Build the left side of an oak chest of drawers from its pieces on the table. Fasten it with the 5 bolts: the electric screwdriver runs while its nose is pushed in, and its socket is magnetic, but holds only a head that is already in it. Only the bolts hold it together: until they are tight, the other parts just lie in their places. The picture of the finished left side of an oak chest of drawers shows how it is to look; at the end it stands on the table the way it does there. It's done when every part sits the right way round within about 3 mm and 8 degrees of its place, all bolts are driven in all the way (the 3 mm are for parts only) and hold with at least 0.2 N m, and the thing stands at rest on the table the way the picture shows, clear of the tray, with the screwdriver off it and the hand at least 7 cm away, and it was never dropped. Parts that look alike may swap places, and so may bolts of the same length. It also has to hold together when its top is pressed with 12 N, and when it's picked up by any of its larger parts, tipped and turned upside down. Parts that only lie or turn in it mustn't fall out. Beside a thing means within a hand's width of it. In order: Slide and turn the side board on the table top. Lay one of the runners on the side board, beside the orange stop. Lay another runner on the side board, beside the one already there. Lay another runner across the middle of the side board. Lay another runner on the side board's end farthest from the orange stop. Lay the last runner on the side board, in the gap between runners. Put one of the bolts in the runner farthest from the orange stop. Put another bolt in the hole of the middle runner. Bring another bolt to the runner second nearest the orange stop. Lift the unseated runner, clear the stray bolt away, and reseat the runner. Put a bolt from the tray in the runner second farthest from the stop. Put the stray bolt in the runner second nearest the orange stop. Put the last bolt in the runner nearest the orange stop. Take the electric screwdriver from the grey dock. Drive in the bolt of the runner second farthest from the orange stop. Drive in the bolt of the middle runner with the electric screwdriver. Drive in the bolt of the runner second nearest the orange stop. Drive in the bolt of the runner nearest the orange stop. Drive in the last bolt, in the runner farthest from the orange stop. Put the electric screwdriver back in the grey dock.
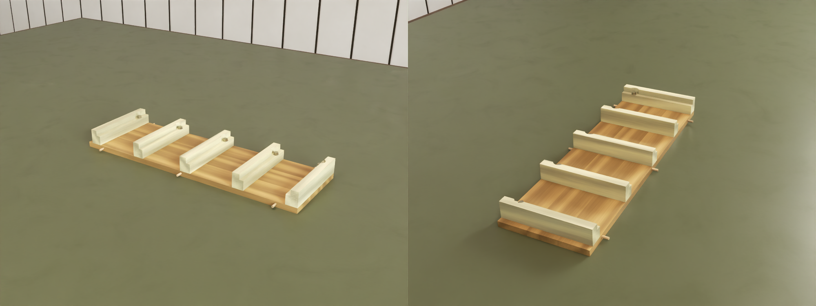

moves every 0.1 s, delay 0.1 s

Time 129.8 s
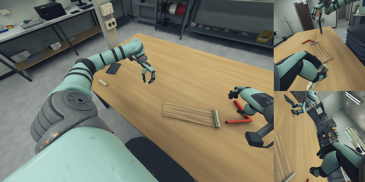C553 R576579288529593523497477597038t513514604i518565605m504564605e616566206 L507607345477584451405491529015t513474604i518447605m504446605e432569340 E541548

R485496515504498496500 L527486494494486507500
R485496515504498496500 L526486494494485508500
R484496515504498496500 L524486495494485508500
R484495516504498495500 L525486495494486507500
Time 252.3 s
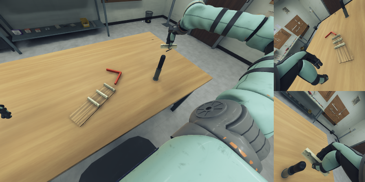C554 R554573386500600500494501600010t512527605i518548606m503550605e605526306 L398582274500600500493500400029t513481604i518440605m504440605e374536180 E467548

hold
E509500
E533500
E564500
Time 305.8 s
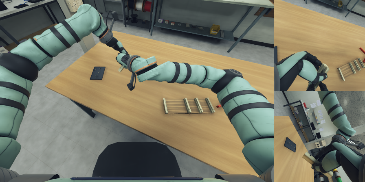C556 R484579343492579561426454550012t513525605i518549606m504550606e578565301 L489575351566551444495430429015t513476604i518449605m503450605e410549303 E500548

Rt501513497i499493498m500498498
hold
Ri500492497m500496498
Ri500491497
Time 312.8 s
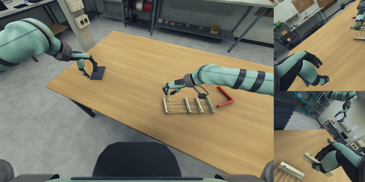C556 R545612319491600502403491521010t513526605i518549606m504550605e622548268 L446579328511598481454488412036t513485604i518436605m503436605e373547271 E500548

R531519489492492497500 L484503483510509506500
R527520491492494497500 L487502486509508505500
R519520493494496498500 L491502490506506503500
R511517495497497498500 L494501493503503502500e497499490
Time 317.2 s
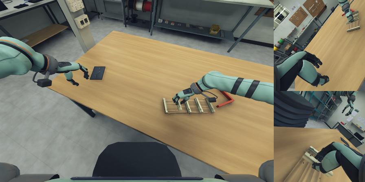C556 R562628313497599485400498507010t513526605i518548606m504550605e624555266 L437582321500600500441500419036t513485605i518436605m503436605e366542255 E500548

R500511500
R500514500
R500515500501500501500
R499512500
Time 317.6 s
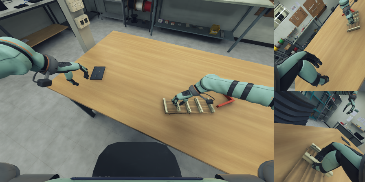C556 R562634313496599485400497507010t513526605i518548606m504550605e623558266 L437582321500600500441500419036t513485604i518436605m503436605e366542255 E500548

R500508500
R500504499
R499501499
hold
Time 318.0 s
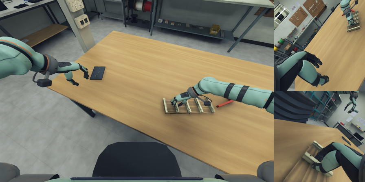C556 R562638313495599486400496507010t513526605i518548606m504550605e622561267 L437582321500600500441500419036t513485604i518436605m503436605e366542255 E500548

R500499499
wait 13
Rt501511496
hold
hold
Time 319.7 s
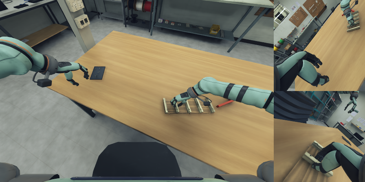C556 R562638313495599486400496507010t513526604i518548606m504550605e622562267 L437582321500600500441500419036t513485604i518436605m503436605e366542255 E500548

Rt501511497
R501499499
R501500499
R500502499
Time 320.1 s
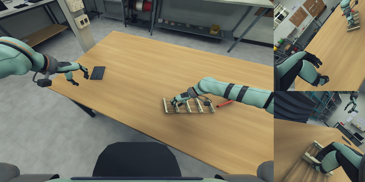C556 R562639313495599486400496507010t512526604i518548606m504550605e622562267 L437582321500600500441500419036t513485604i518436605m503436605e366542255 E500548

R500502499
hold
R500501499
hold
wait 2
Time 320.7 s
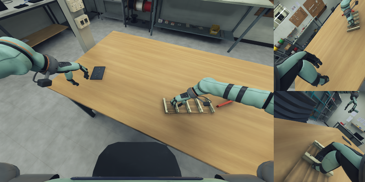C556 R562639313495599486400496507010t513526604i518548605m504550605e622562267 L437582321500600500441500419036t513485605i518436605m503436605e366542255 E500548

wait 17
R500499499
hold
R500499499500501501500
R500500499
R500501499
R499501499t501512497m500497499
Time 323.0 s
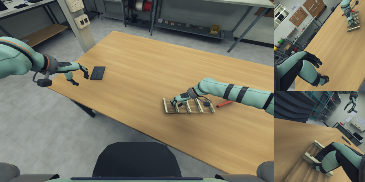C556 R562639313494599486400495508007t513528604i518547605m504549605e622562266 L437582321500600500441500419036t513485604i518436605m503436605e366542255 E500548

Rm500497499
hold
hold
R500500499t501510497i500494498
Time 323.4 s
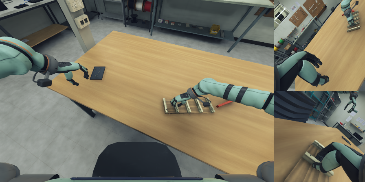C556 R562640313494599486400495508005t512529604i518545605m504548604e622563266 L437582321500600500441500419036t513485605i518436605m503436605e366542255 E500548

hold
hold
hold
Rm500497499
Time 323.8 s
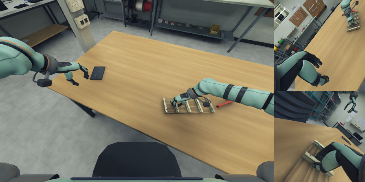C556 R562640313494599486400495508005t512529604i518546605m504548604e622563266 L437582321500600500441500419036t513485604i518436605m503436605e366542255 E500548

Ri499494498
hold
hold
hold
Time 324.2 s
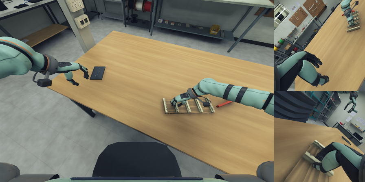C556 R562640313494599486400495508005t512529604i518546605m504548605e622563266 L437582321500600500441500419036t513485605i518436605m503436605e366542255 E500548

hold
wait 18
Rt501506498i500496498m500498499
Rt500501500i500499500m500499500
Rt500499500i500501500m500501500
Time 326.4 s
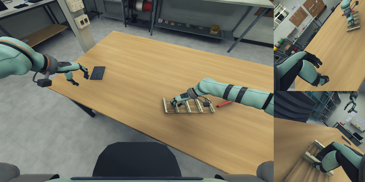C556 R562640313494599486400495508005t512529604i518546605m504548605e622563266 L437582321500600500441500419036t513485605i518436605m503436605e366542255 E500548

Rt500498500i500502500m500502500
Rt500498500i500502500m500503500
Rt500497500i500503500m500503500
Rt500493500i500510500m500508500
Rt500491500i500512500m500510500
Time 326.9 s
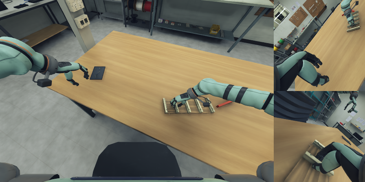C556 R562640313494599486400495508011t512526604i518549605m504551605e622563266 L437582321500600500441500419036t513485604i518436605m503436605e366542255 E500548

Rt501493500
hold
hold
hold
R500497499
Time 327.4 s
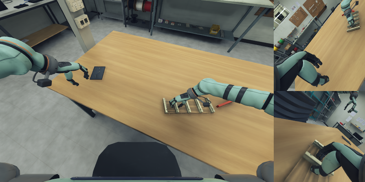C556 R562640313494599486400495508029t513518604i518560605m504560605e622563266 L437582321500600500441500419036t513485604i518436605m503436605e366542255 E500548

R500494499
R500490500
R500483500e502488502
R500476499
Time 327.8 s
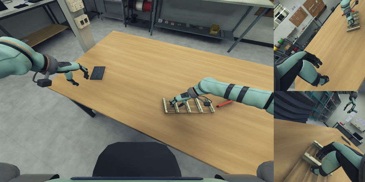C556 R562638313494599486400495508030t513518604i518560605m504561605e622562266 L437582321500600500441500419036t513485604i518436605m503436605e366542255 E500548

R500473498
R500475498
R500481498
R500488499
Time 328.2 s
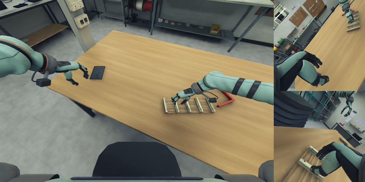C556 R562627313495599486400496508030t513518604i518560605m504561605e624554265 L437581320500600500441500419036t513485605i518436605m503436605e366542255 E500548

hold
hold
hold
hold
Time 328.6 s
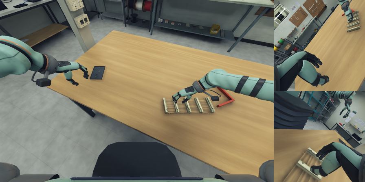C556 R562624313494599486400495508030t513518604i518560605m504561605e624553264 L437581321500600500441500419036t513485605i518436605m503436605e366542255 E500548

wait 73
Li500499500
Lt500505501i499493501m501507497
Lt499514501i497484501m501518485
Lt500521499i496479499m502525469
Lt500520498i496482497m501519463
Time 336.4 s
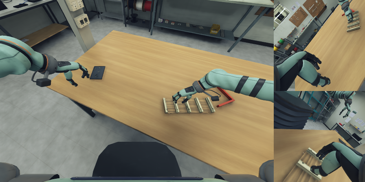C556 R562624313494599486400495508030t513518604i518560605m504561605e624553264 L437581320500600500441500419046t512497606i516422606m504454590e366542255 E500548

Lt500514498m501509473
hold
Lm500501495
hold
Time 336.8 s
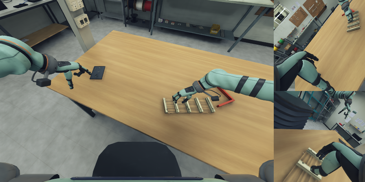C556 R562624313494599486400495508030t513518604i518560605m504561605e624553264 L437581321500600500441500419060t512510603i513411604m505464563e366542255 E500548

hold
hold
B501503497
B505511487
B510522471
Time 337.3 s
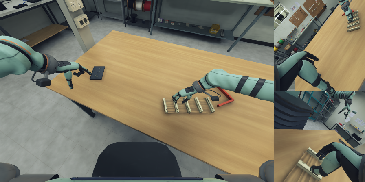C556 R561624313494599486400495508030t513518604i518560605m504561605e624553265 L437581321500600500441500419061t512511603i513411604m505464562e366542254 E500548

B515533457
B520543446
B524549437
B525552433
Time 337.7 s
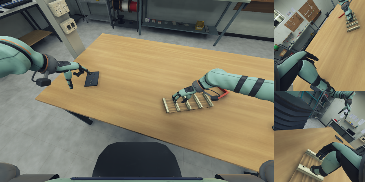C556 R561624313494599486400495508030t513518604i518560605m504561605e625553268 L436581321500600500441500419061t512511603i513411604m505464562e367542251 E500548

B525552433
B524548438
B520542446
B515533458
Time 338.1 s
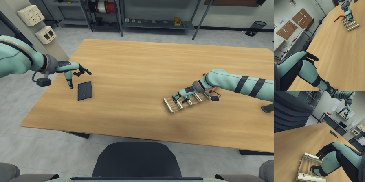C556 R562624313495599486400496508030t513518604i518560605m504561605e627553266 L437582321500600500441500419061t512511603i513411604m505464562e369542251 E500548

B510522472
B505509488
hold
hold
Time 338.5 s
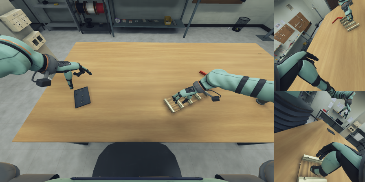C556 R563624312495599486400496508030t513518604i518560605m504561605e626552263 L438581320500600500441500419061t512511603i513411604m505464562e368541254 E500548

hold
hold
hold
hold
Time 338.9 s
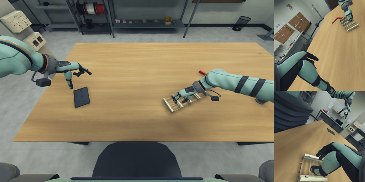C556 R562624313494599486400495508030t513518604i518560605m504561605e624553264 L437581321500600500441500419061t512511603i513411604m505464562e366542255 E500548

hold
hold
hold
hold
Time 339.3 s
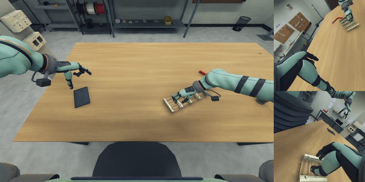C556 R562624313494599486400495508030t513518604i518560605m504561605e624553264 L437581320500600500441500419061t512511603i513411604m505464562e366542255 E500548

E503500
E521500
E550500
E578500
E590500
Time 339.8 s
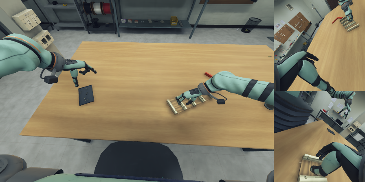C556 R568624307493599486401495516030t513518604i518560605m504561605e627553254 L445581325500600500434500424061t512511603i513411604m505464562e369542265 E505548

E578500
E550500
hold
hold
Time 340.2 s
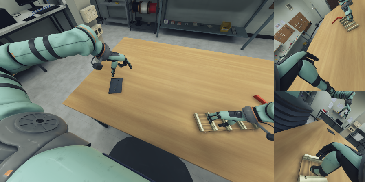C555 R590624279489599489412495548030t513518604i518560605m504561605e627553210 L479581337500600500413500450061t512511603i513411604m505464562e388542306 E524548

hold
hold
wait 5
R500497499500501500500 L498500500
R500495499500502500500 L496502503
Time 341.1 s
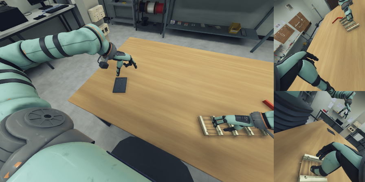C555 R591624276489599490414495551030t513518604i518560605m504561605e627553206 L482581338500600500412500453061t512511603i513411604m505464562e390542309 E526548

R500490500501505499500 L493506507500502500500t500491500i499510499
R501484501501509498500 L488512512500503500500t501488497i500517491
R501479501501512498500 L483518517500503500500t500485490i500517487
R501475500501514498500 L479522522501504500500t500487487i500511489
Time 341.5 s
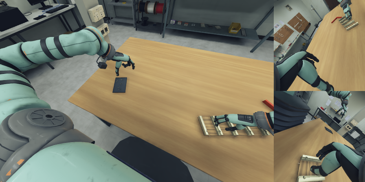C555 R592621277489599491418496558030t513518604i518560605m504561605e627550203 L479585341500600499410500455048t513503603i512422602m505464562e389542308 E526548

R501472500501516498500 L477525524501505500500t500489490i501510495
R501471501501517498500 L477526523500505500500t501489495i501510499
R501471502500517497500 L478526524500504500500t501489498i502512500
R501471502500516497500 L478525526501504501500t501489499i501512500
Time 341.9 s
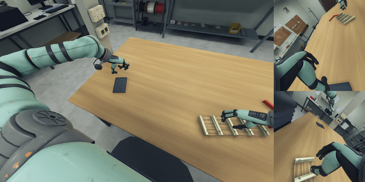C555 R593609278491599495435498576030t513518604i518560605m504561605e626540197 L470597352500600499407500462025t513488591i513437592m505464562e387547306 E526548

R501471502501516498500 L478525525501505501500t501491500i501505500
R500472501501517497500 L478525524501505500500t501494500i501505500
R499472501501517497500 L477525524501505500500t500495500i500502500
R500471501501516498500 L477525524501504501500t499503499i500503499
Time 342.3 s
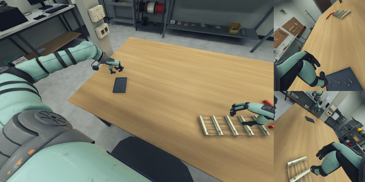C555 R593597279495600497456500590030t513518604i518560605m504561605e624532192 L461609364500600500405500469009t514476591i515446592m505464562e388557307 E526548

R502473501501515498500 L479523523501504501500t500502499i501505498m500500499
R502476501501514498500 L482520521500504500500t500499498i501507497m501500497
R501480501501511498500 L486515516500503500500t501496498
R500486500500507499500 L491510510501502501500t500496499m500500497
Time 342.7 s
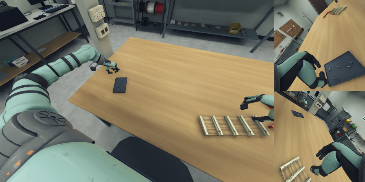C555 R594585280499600500478500598030t513518604i518560605m504561605e623528189 L452620375501600499403500475006t514477590i516452590m505464561e393567309 E526548

R500492499500504500500 L495504505t500496499m500500497
Lt500499502i499494503m500500502
Lm500500504
Li499495502
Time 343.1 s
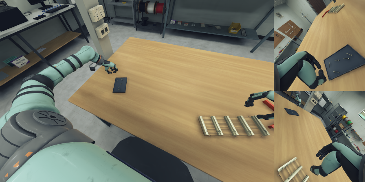C555 R594582280500600500486500599030t513518604i518560605m504561605e622527188 L449623378500600500403500477001t514472589i516454590m506464558e395569310 E526548

hold
L500499499
hold
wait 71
B499498505
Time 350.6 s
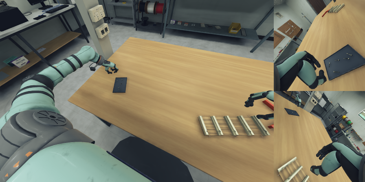C555 R594582280500600500485500599030t513518604i518560605m504561605e622527188 L449623378500600500403500477004t515473591i515449592m505464562e395569310 E526548

B496491516
B492483531
B488476546
B485470557
